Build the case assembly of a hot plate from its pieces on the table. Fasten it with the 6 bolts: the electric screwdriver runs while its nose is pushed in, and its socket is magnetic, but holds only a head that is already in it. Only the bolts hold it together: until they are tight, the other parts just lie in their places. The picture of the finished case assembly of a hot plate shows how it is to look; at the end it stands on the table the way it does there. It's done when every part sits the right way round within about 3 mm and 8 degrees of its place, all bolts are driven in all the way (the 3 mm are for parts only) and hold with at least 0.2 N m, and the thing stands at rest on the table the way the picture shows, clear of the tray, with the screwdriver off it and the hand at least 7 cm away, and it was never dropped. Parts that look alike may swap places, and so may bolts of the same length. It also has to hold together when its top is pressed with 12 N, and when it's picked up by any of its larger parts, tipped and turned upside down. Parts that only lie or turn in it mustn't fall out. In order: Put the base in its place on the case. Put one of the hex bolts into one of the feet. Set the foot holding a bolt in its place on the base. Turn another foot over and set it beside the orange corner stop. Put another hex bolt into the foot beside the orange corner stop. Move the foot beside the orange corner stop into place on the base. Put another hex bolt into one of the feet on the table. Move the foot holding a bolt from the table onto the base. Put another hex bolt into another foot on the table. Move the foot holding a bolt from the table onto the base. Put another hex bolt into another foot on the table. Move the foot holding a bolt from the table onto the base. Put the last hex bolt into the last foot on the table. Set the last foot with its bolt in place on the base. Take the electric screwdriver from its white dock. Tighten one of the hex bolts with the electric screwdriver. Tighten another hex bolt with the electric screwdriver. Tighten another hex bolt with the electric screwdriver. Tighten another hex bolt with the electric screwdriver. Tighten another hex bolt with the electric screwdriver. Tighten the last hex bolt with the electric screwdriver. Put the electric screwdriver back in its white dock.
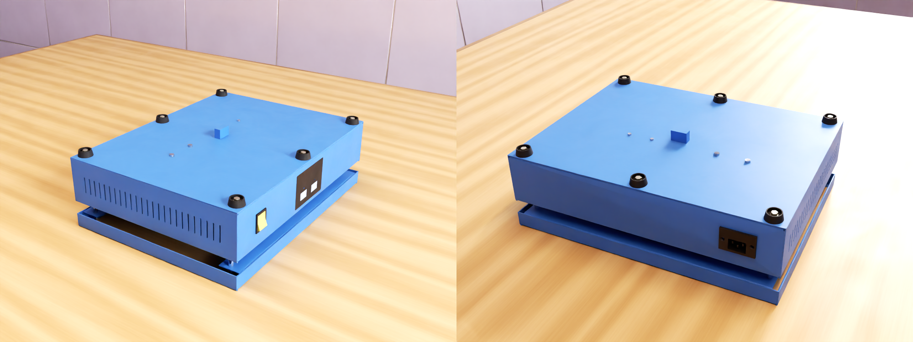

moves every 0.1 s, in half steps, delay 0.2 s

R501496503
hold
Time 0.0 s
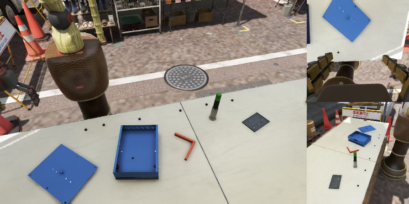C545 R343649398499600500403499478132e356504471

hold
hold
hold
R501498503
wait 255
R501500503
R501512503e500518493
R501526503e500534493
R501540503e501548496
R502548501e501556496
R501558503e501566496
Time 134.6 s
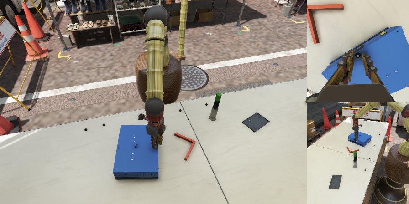C545 R495712387499600499448499415025e500582476

R568490574500532500496
R574498580500536500500
R574500580500536500500
R571500580501536498507
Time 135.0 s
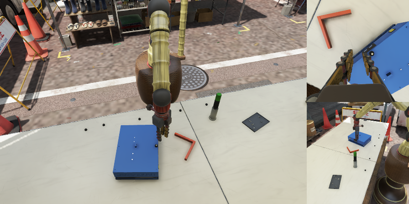C545 R506709399499600498433498426029e506574485

R569500579501536498500
R570500582503536499500
R574498583503534499500
R574496583501534498500
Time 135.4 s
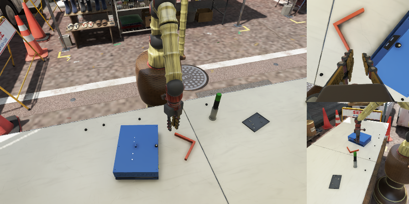C545 R521710415498600498416498445026e513568495

R574496580501536498500e528490544
R574498580501536498500
R572500582501536498500
R571498580501536498500
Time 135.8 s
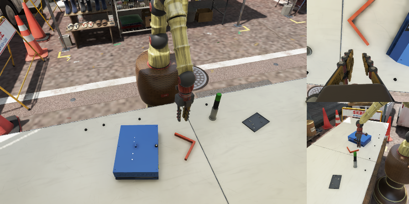C545 R535710429498600498407498465026e517565502

R571498580502536497500
R572498582502536497500
R572502582501536498500
R571508580501536498500
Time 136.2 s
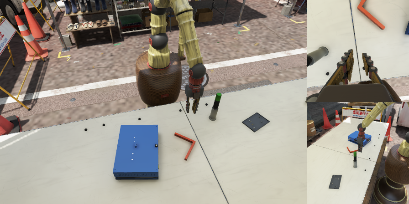C545 R550710446498600499401498489026e523563511

R568518581501536498500
R568528578502538497500
R565538574502538497500
R560548571501538498500
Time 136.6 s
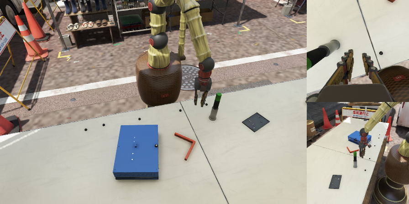C545 R567713464498600499402498518026e530563519

R553554564501536498500
R544552552501530498500
R533544540502524497500
R521530526501516496500
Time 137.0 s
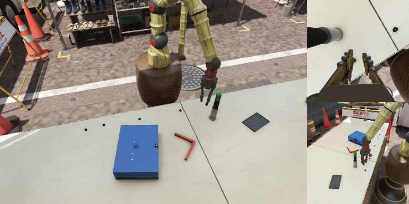C545 R579723477498600500409498542026e540567519

R513516514499510497500
hold
R502500501
hold
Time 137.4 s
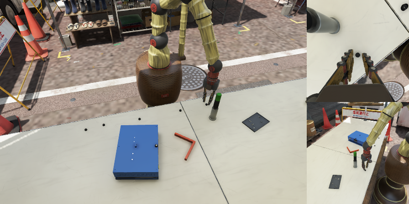C545 R584729482499600500414499552026e543570519

hold
hold
hold
hold
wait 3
